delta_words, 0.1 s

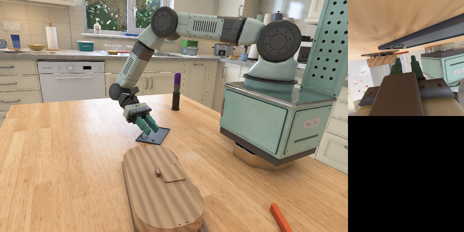R -62 323 715, 64 43 -63, 70 0 71, 28. Camera 370, 2 35 94, 100 -7 0

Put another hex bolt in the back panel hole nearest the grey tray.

R down 10 near 1 tipaway 0
